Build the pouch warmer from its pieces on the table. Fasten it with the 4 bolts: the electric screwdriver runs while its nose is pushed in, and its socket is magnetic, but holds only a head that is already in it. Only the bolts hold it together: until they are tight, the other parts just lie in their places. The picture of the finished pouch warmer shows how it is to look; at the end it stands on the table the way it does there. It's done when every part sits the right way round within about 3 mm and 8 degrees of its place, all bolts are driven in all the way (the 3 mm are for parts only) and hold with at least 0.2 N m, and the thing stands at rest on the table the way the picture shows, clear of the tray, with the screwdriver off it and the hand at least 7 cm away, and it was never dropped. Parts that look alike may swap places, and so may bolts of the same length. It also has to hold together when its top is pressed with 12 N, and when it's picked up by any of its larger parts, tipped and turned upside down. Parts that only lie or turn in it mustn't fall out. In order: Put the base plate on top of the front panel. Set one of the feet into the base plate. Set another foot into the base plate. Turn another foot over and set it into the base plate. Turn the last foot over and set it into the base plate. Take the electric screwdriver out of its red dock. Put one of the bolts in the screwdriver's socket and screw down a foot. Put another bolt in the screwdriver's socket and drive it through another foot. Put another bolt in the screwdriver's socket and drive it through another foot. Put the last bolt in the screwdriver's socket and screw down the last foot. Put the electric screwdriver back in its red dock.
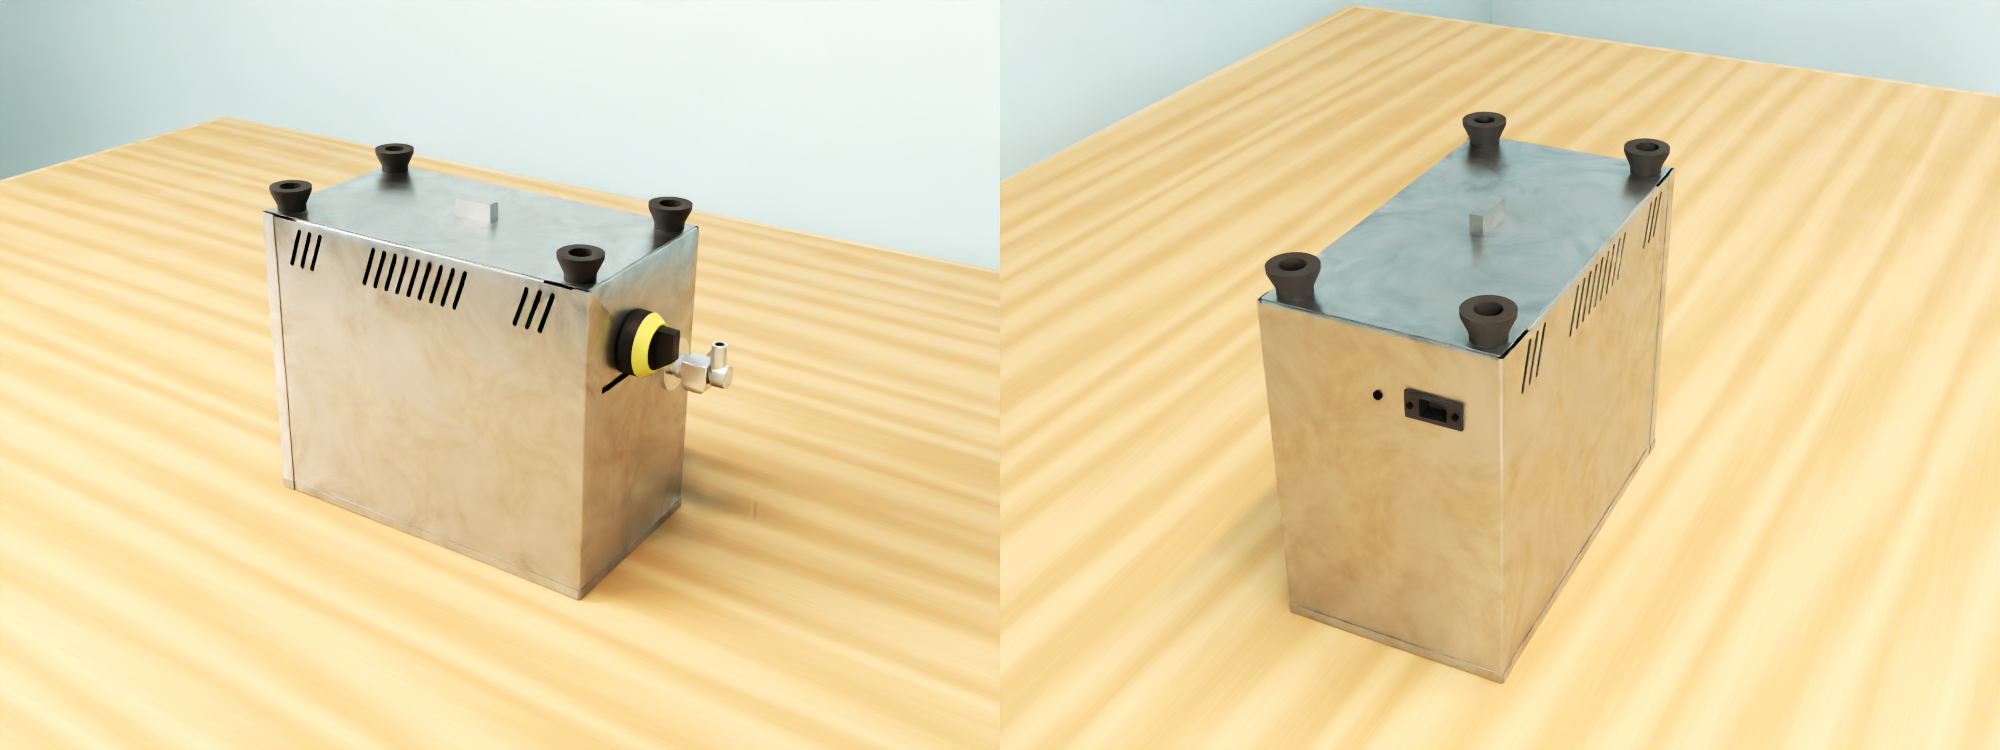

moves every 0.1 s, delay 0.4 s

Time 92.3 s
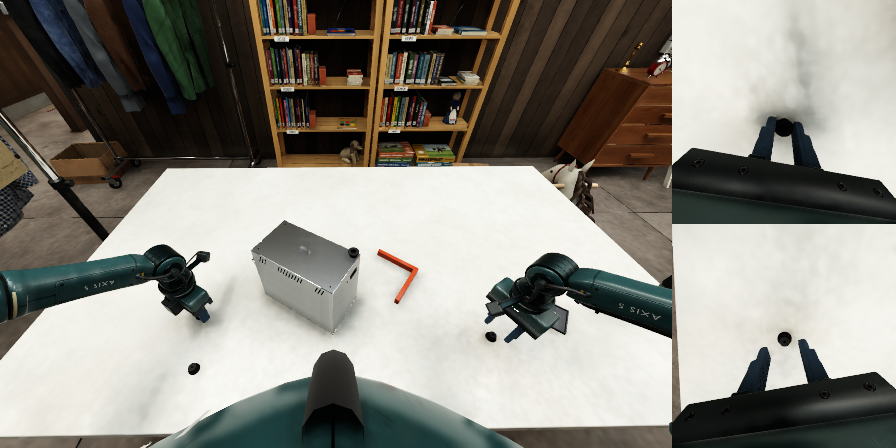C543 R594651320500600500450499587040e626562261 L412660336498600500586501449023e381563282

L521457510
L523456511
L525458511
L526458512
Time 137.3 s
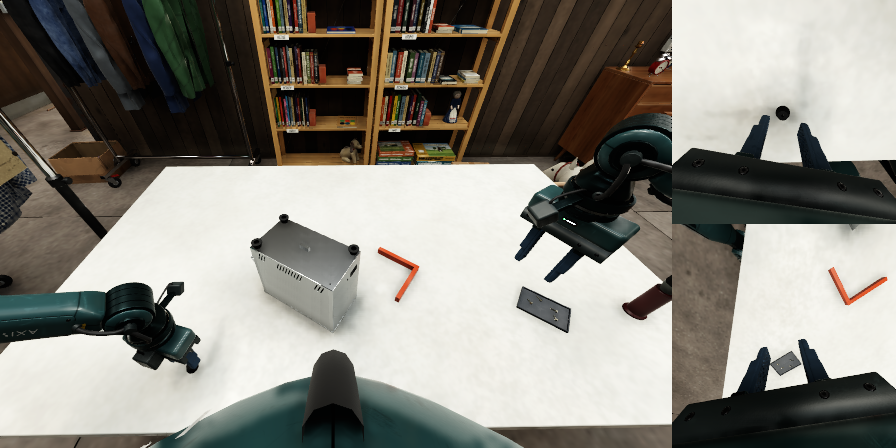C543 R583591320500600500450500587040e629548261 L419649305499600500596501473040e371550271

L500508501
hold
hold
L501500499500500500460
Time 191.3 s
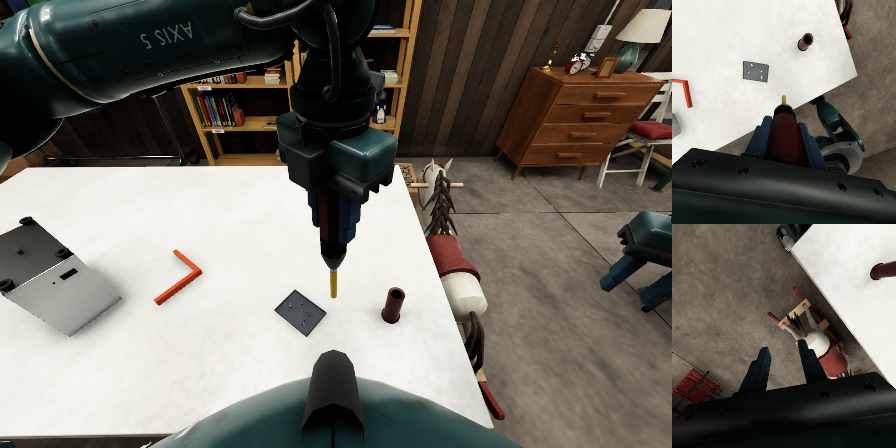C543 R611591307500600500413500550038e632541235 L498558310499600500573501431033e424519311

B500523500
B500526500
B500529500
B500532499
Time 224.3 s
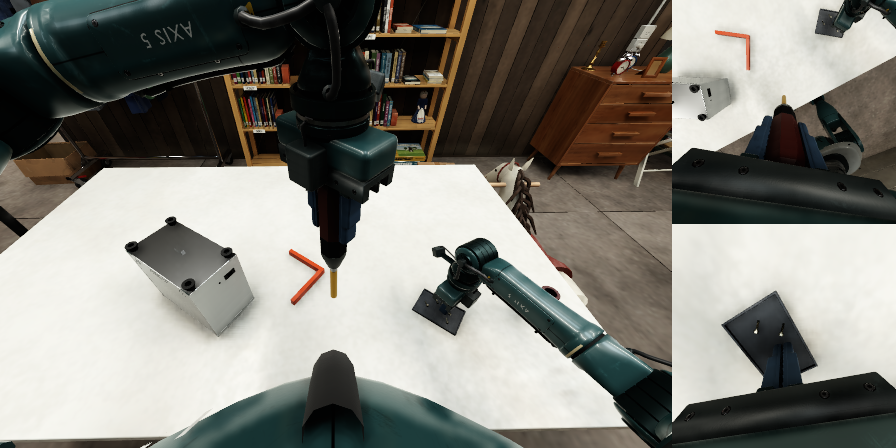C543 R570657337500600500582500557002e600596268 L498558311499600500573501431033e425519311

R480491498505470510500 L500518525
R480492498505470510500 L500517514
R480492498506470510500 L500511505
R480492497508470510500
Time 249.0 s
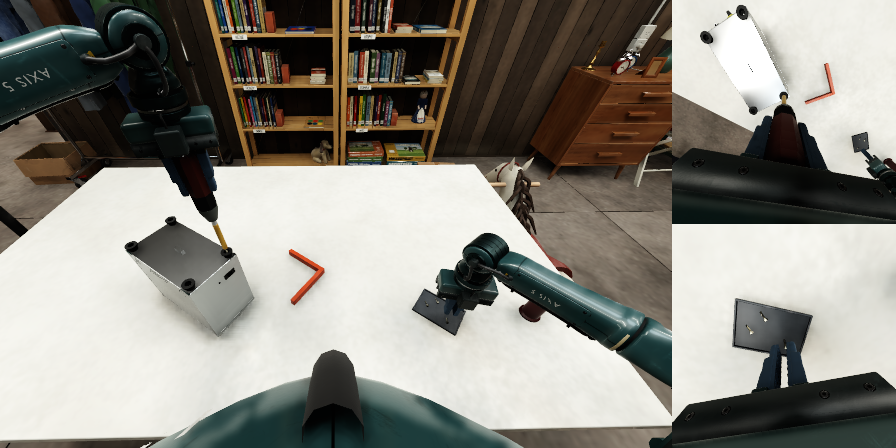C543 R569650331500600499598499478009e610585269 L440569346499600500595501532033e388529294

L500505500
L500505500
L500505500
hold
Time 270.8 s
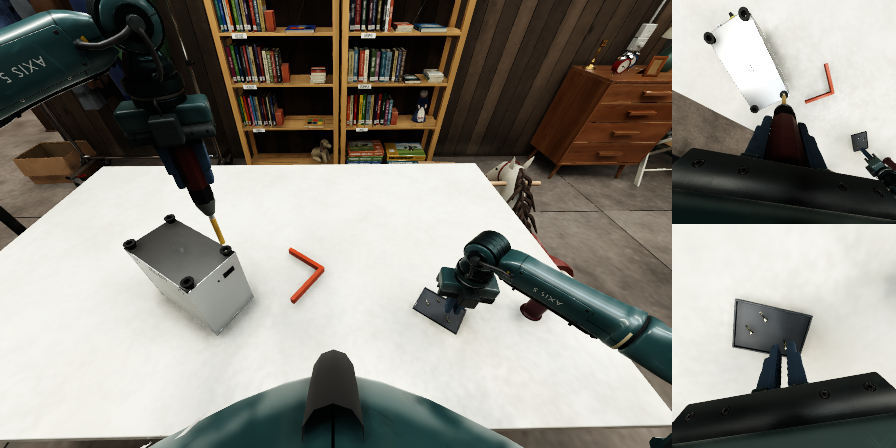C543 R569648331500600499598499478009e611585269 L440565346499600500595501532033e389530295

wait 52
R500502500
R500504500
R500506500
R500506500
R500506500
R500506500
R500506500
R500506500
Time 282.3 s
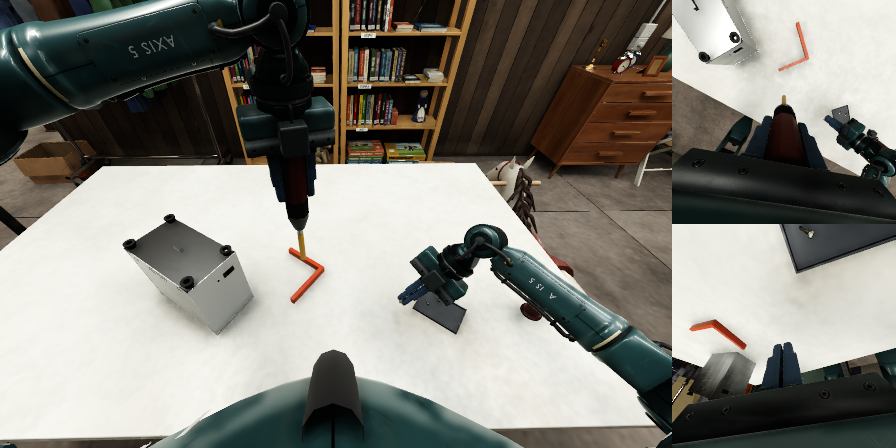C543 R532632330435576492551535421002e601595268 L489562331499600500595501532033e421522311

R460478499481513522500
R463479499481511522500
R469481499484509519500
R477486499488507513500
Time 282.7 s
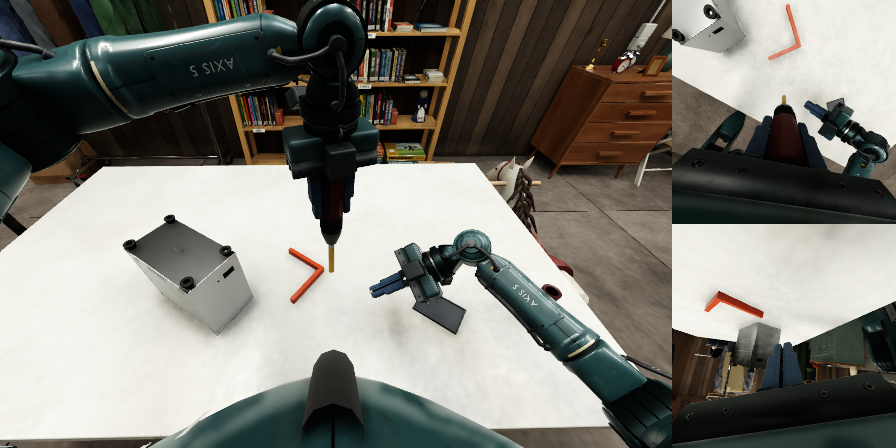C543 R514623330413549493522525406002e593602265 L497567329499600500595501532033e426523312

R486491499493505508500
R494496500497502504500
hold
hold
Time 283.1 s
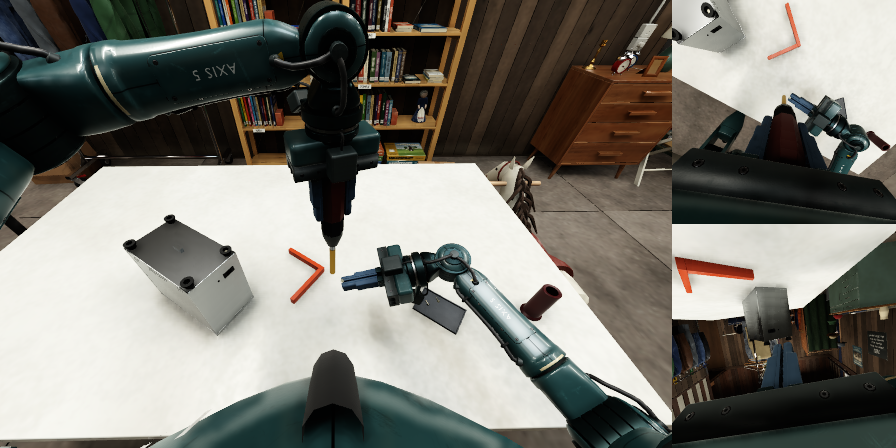C543 R500615330402521498503504400002e585608262 L497568329499600500595501532033e426523312

hold
hold
hold
hold
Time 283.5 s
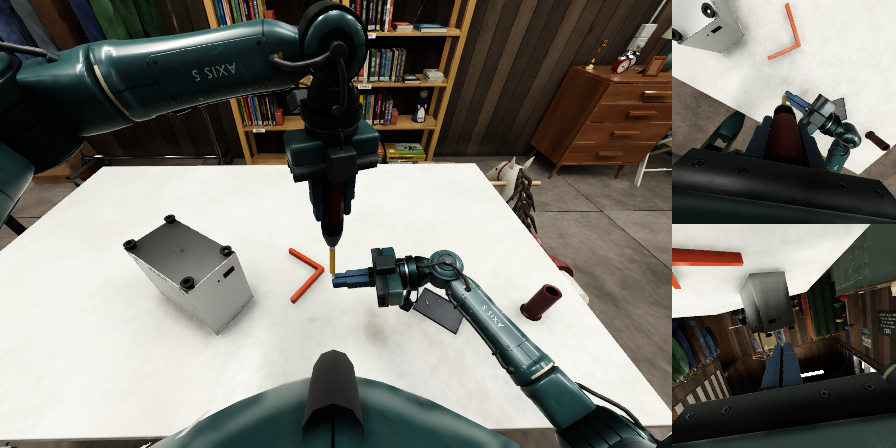C543 R497613330401516500500499400002e583609261 L497568329499600500595501532033e426523312

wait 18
L500502500
L501505500
L501507500
L500506500
R500499500 L500505500
L500503501
L500501500
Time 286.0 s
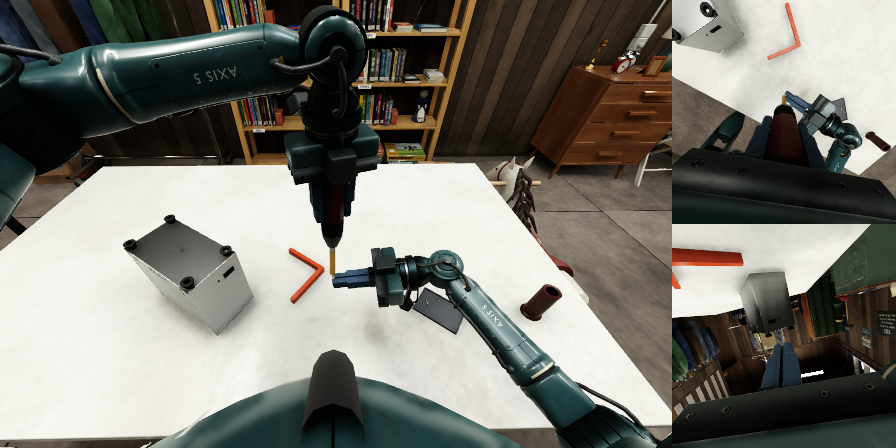C543 R497613330401516500500499400002e583609261 L498569329499600500595501532033e426525312

hold
L500500500
L500500500
hold
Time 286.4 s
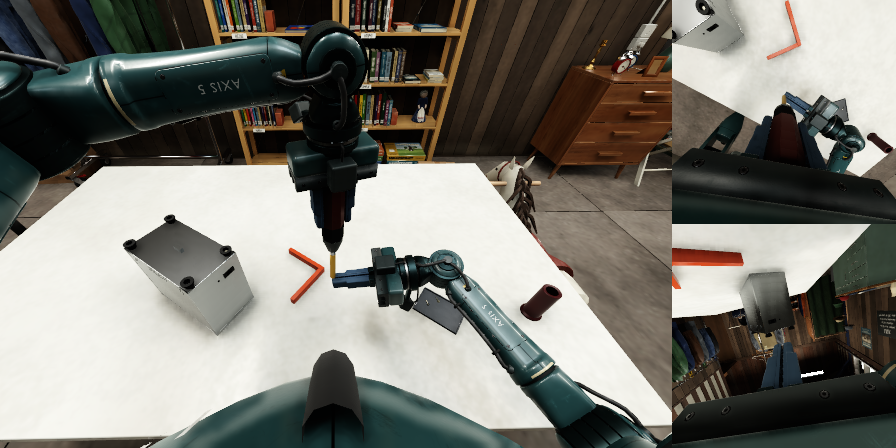C543 R497613330401516500500499400002e584609262 L498571329499600500595501532033e425525313

hold
hold
hold
hold
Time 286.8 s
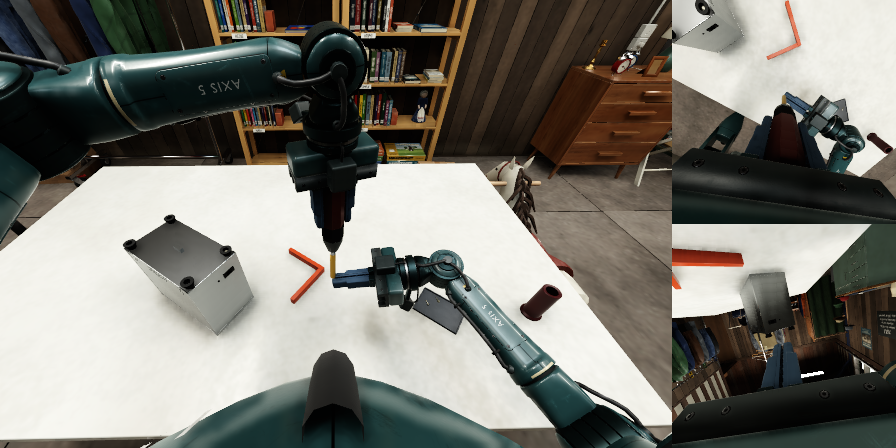C543 R497613330401516500500499400002e584609262 L498571329499600500595501532033e425525313

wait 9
L500500500500504500500
L499500501500509500500
L499500500500515500500
L500500500500519500500
L500500500500523500500
L500500500500526500500
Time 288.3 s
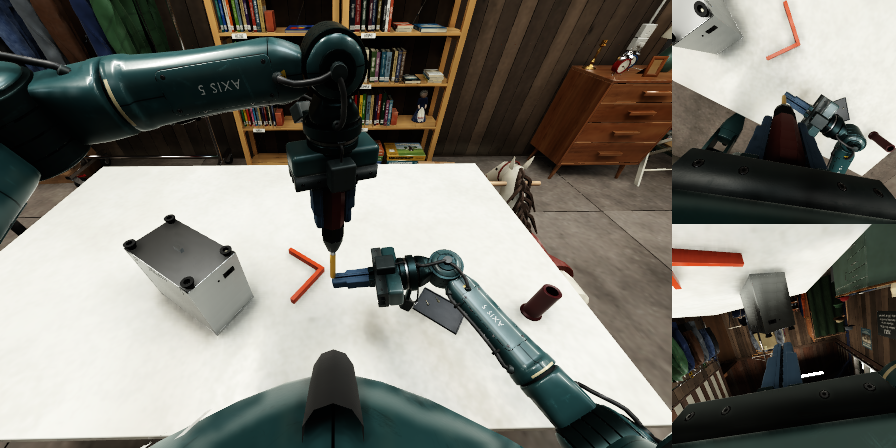C543 R497613330401516500500499400002e584609262 L498571329499600500597501526033e425526313

L500500501500529500500
L499500501500532500500
L499500501500533500500
L499500499501534500500
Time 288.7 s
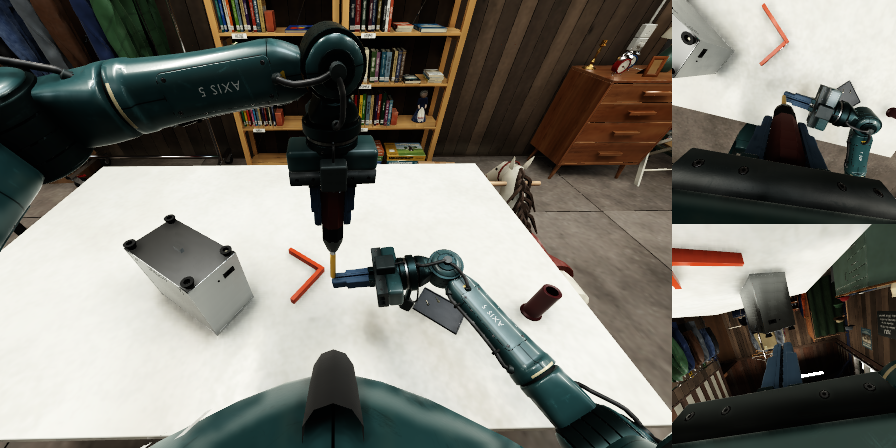C543 R497613330401516500500499400002e584609262 L497572329499600500600501494033e425527313

L501500499501533501500
L501499500500532501500
L499499500500520500500
L500500500500502500500
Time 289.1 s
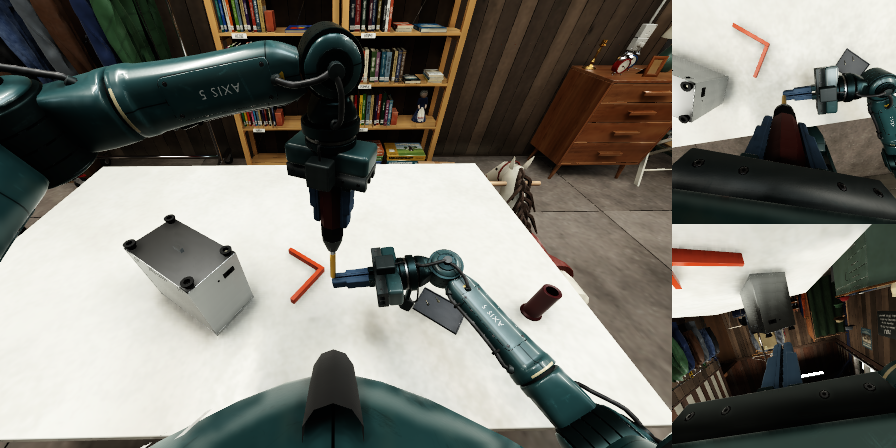C543 R497613330401516500500499400002e583609262 L497572330500600500586500450033e425529313

L499500500500493500500
L500498500
L499497500
hold
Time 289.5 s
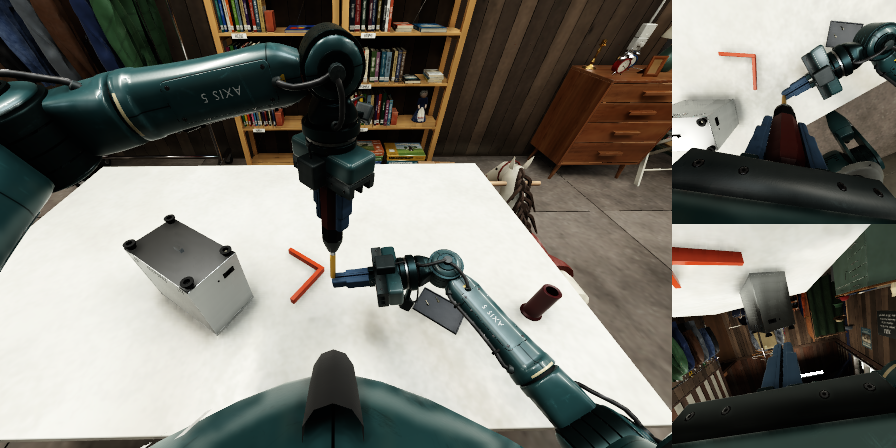C543 R497613330401516500500499400002e584609262 L497572330500600500570501428033e425529313

hold
hold
hold
hold
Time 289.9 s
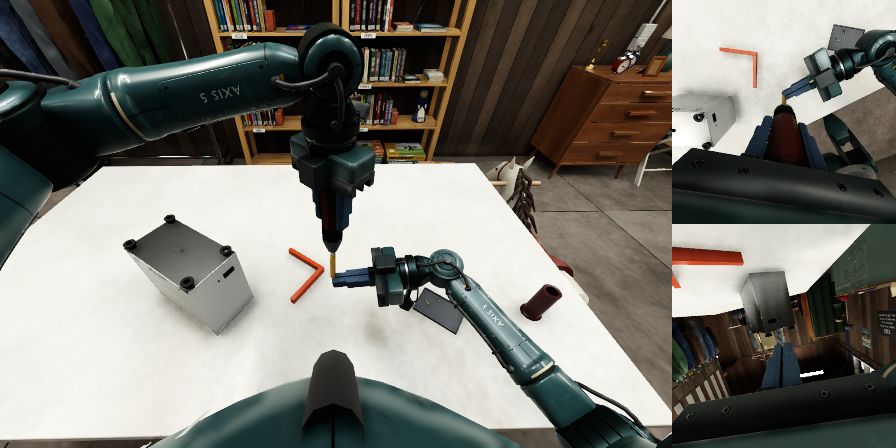C543 R497613330401516500500499400001e583609262 L497572330500600500573500431033e425529313

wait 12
R500501499500500499514
R500501499500500499510
R500500500500500500500
hold
hold
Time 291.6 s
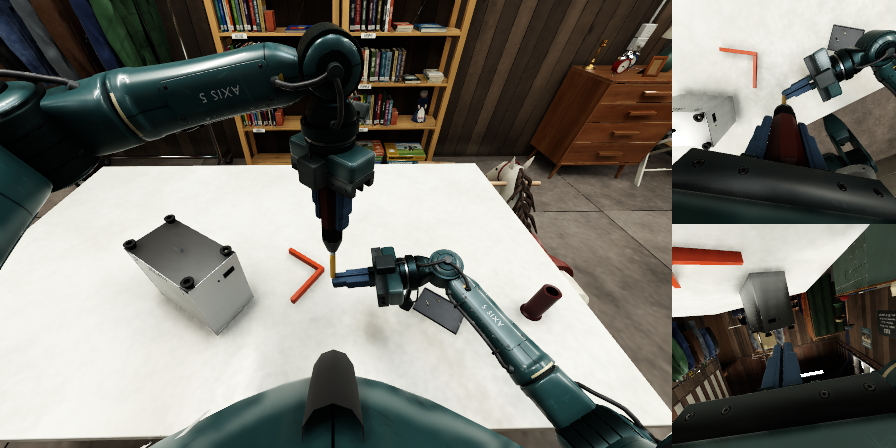C543 R497613330401516500500499400003e584609261 L497572330500600500573500431033e425529313

hold
hold
hold
hold
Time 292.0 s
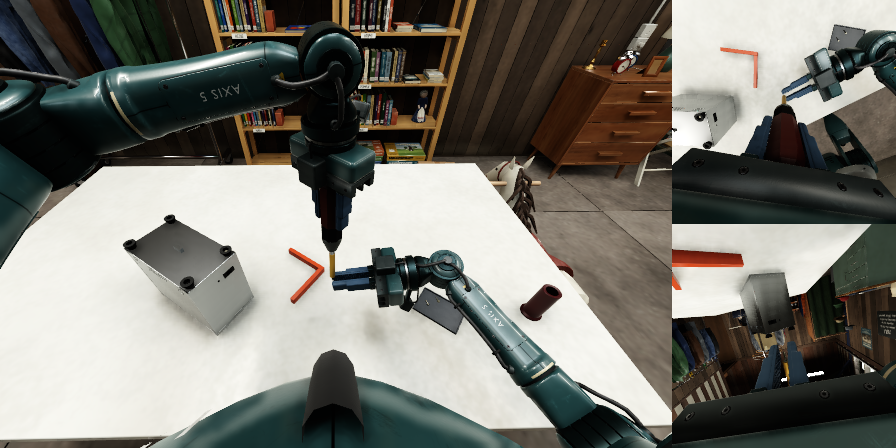C543 R497613330401516500500499400012e584609261 L497572330499600500573501431033e425529313

hold
hold
hold
hold
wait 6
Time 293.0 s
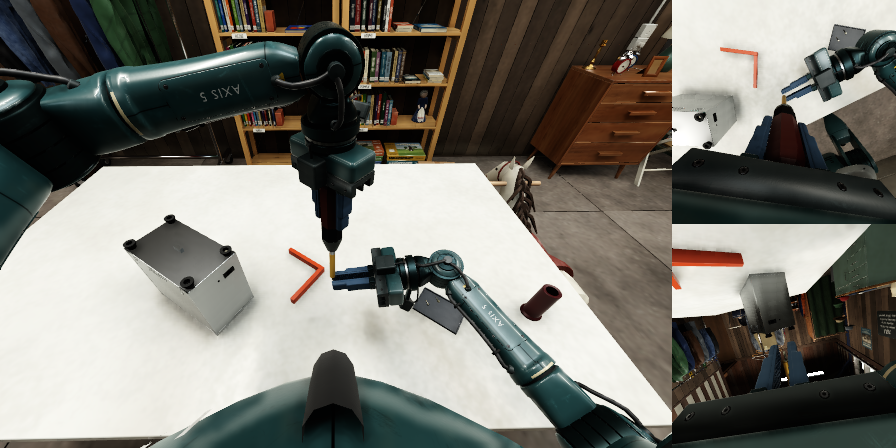C543 R497613330401516500500499400012e584609262 L497572330499600500573501431033e425529313

hold
hold
hold
hold
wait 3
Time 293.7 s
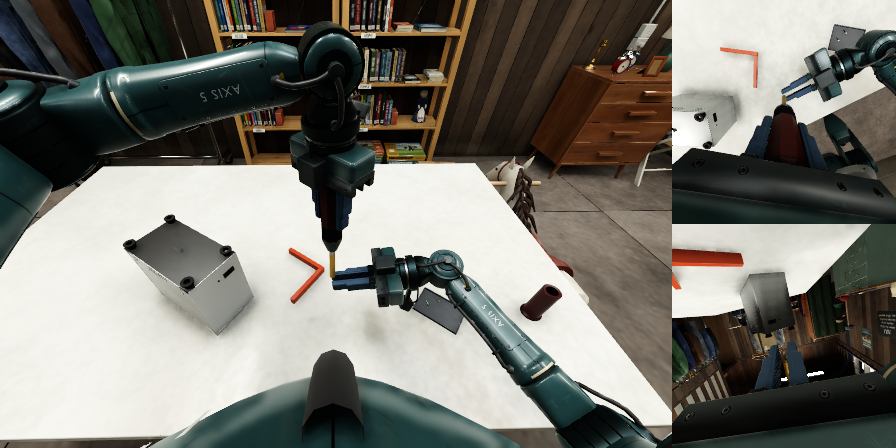C543 R497613330401516500500499400012e584609262 L497572330499600500573501431033e425529313

hold
hold
hold
hold
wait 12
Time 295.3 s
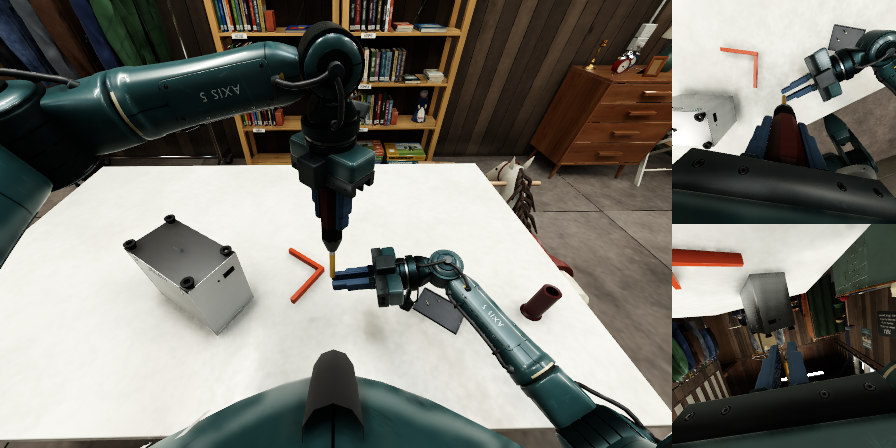C543 R497613330401516500500499400012e584609262 L497572330499600500573501431033e425529313

hold
hold
hold
hold
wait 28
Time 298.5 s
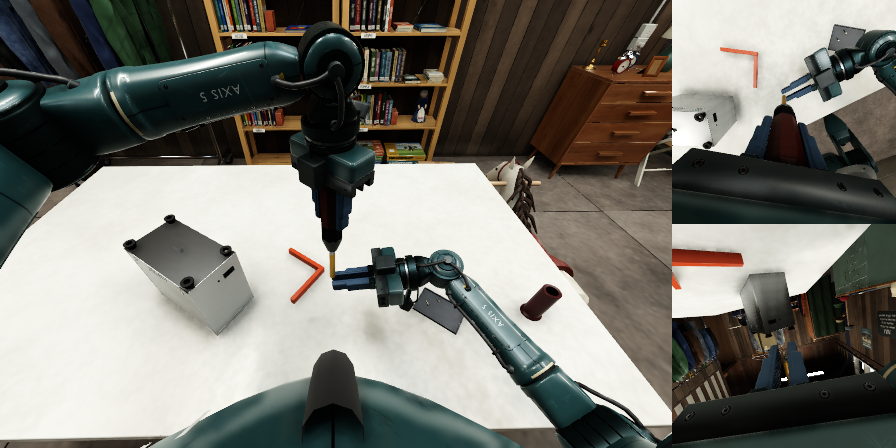C543 R497613330401516500500499400012e584609262 L497572330499600500573501431033e425529313

hold
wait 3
R501500500500500500503 L500497500
R510498500501500500500e503500497 L499489500
R520498501502499498495 L496479501
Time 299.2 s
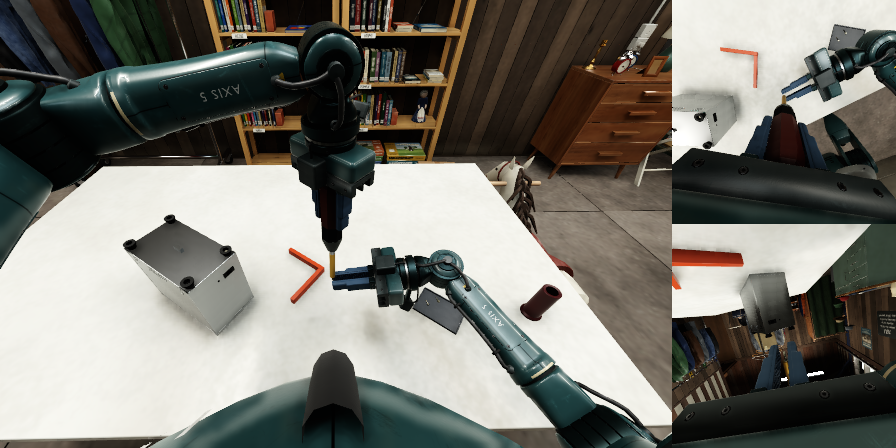C543 R497613330401516500500499400012e584609262 L497572330499600500573501431033e425529313

R526504502508495493500 L481479504
R527510504515491487500 L463486507e469488489
R526516506519489483500 L450493509e459487484
R526518507521488481500 L447494510
R528519507522488480500 L448495509
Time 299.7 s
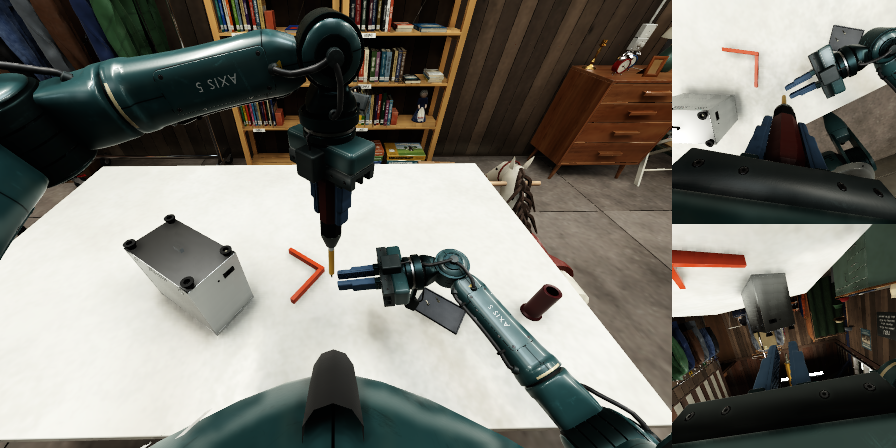C543 R503613330402518499501502400009e587607262 L496566330499600500573501431033e423526312

R528518507521487480500 L448495510
R528518507520486480500 L446496510
R528517508520485480500 L446496510
R529518508519483480500 L447496509
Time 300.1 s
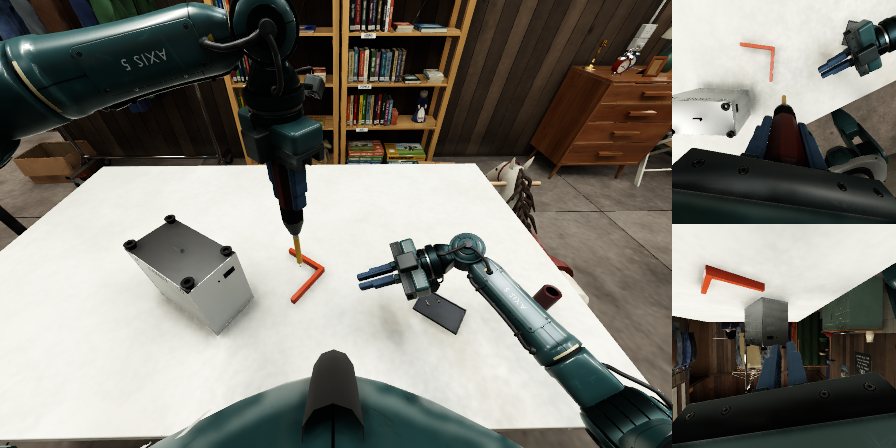C543 R514620332410543493520526406010e594601268 L476564334500600500573500431033e406524306

R530518508517482481500 L448495510e474501478
R530518507515481481500 L447496510
R531517507514479481500 L447496510
R530516508512478480500 L448497509501500501500
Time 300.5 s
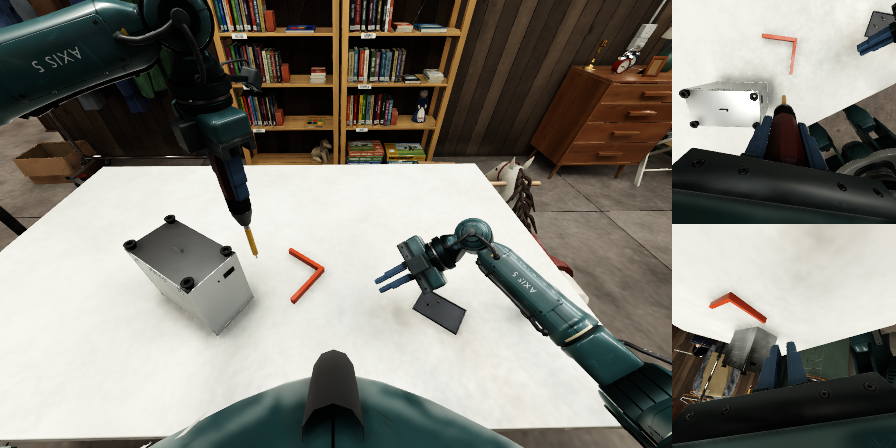C543 R526628335428569493548542423010e599595272 L453562339499600500573500431033e392527297

R530515509511478480500 L449497509
R530515508510477481500e500493511 L448498509
R531514507509477481500 L447499510
R529514507508478481500 L447499511
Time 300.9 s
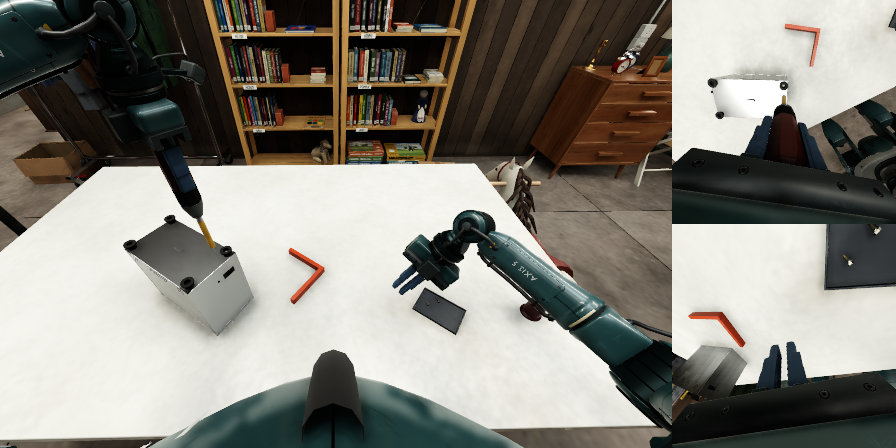C543 R539635338452588492578538451010e601589277 L431561343499600500573500431033e383528288

R528515508508479482500 L448499510e494498491
R520517506506484486500 L450499509
R512517503504491491500 L452499509
R505511501502496496500 L464503506
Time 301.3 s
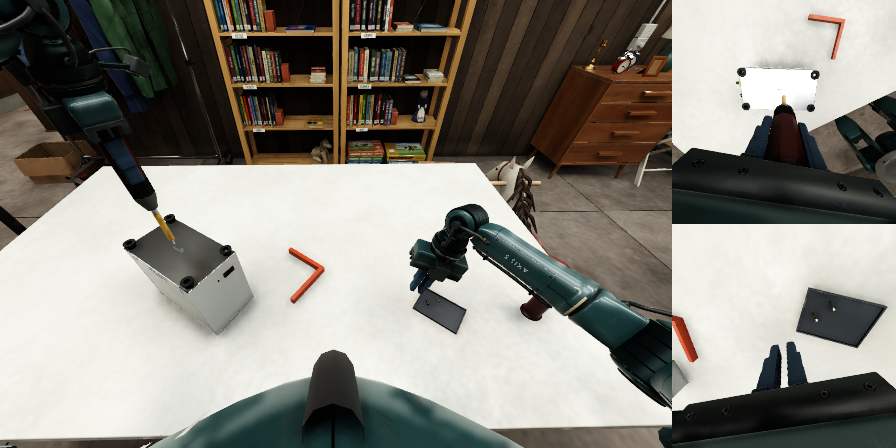C543 R551641341481598494597518484010e601585281 L409561347499600500573501431033e378530283

L477508504
L490506502
R500500500
hold
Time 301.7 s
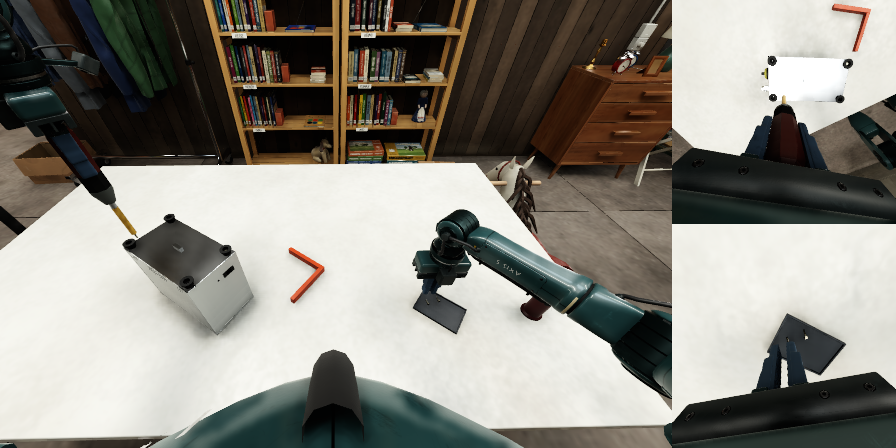C543 R559647343500600499600500505010e601585282 L389561351499600500573501431033e377530281

hold
L501499500
hold
hold
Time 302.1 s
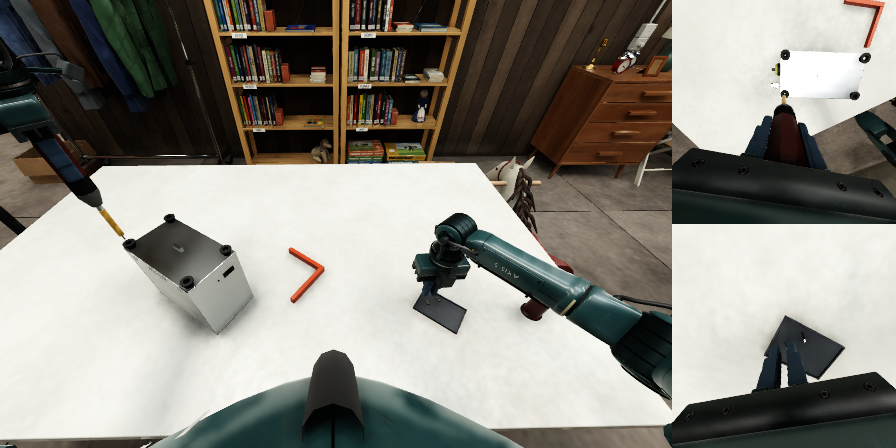C543 R559648344500600500600500505010e601585282 L385563352499600500573501431033e376530280

hold
hold
hold
hold
hold
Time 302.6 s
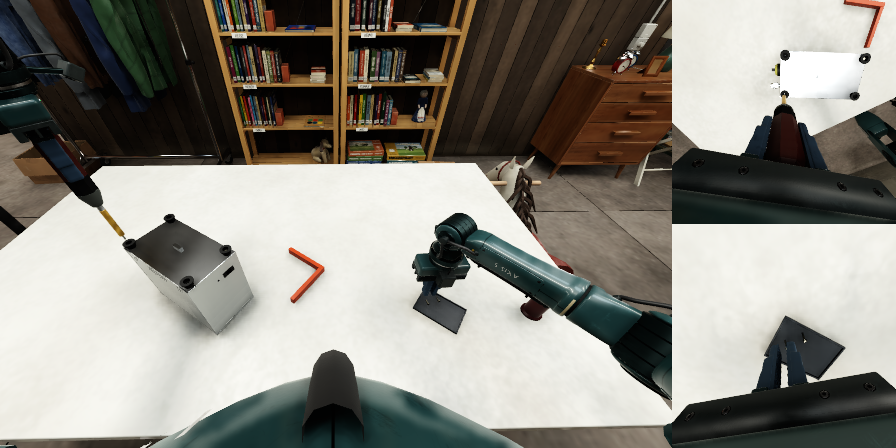C543 R559648344500600500600500505010e601585282 L385563352499600500573501431033e376530281

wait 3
L501499500
L502500499
L502502499
L501504499
L500505500
L500505500
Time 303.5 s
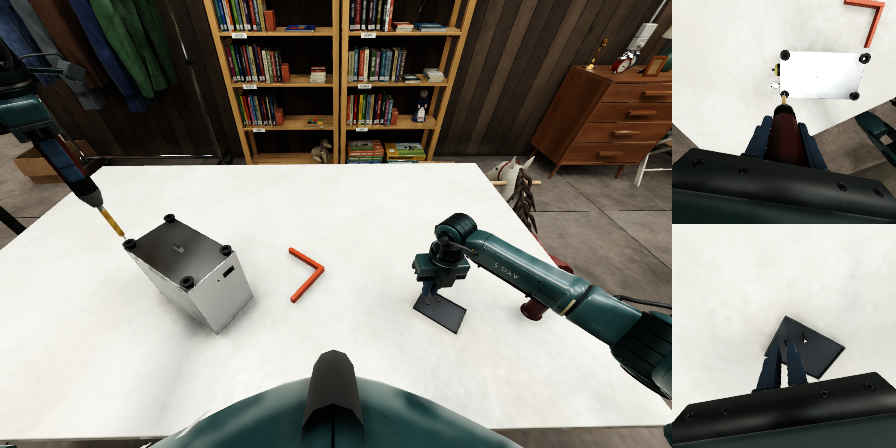C543 R559648344500600499600500505010e601585282 L385564352499600500573501431033e376530280

L500504500
L500504499
L500504499
L500504500
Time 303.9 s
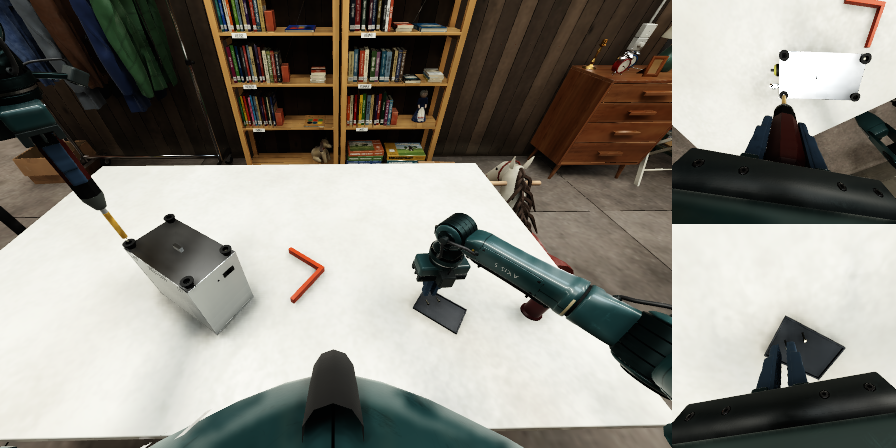C543 R559648344500600499600500505010e601585282 L385566352499600500572501431033e376531280

L501503500
L501502500
L500502500
L500502500
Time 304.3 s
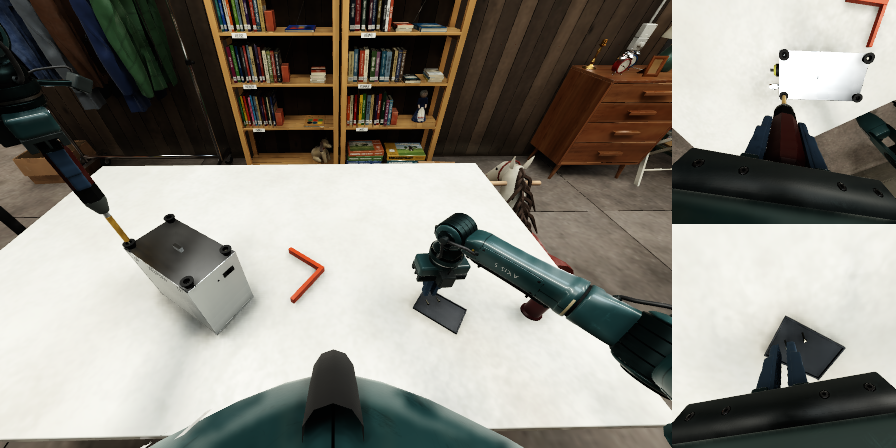C543 R559648344500600500600500505010e601585282 L385568352499600500573501431033e376532280

hold
hold
L500502500
hold
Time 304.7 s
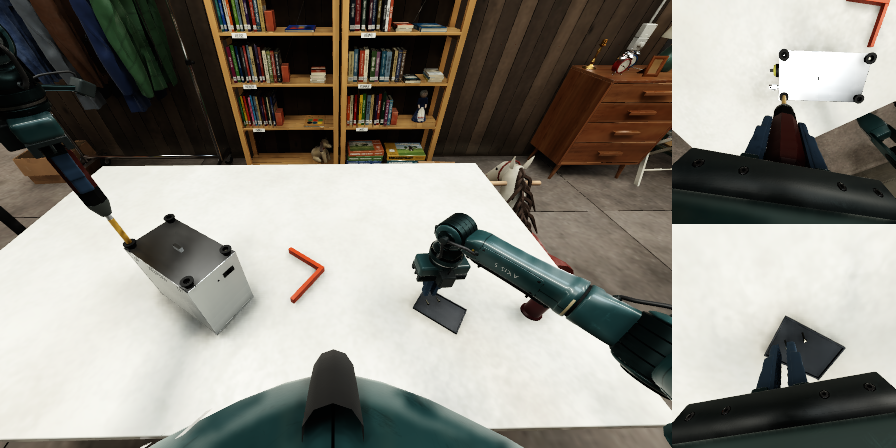C543 R559648344500600500600500505010e601585282 L385569352499600500573501431033e376533280

hold
hold
hold
hold
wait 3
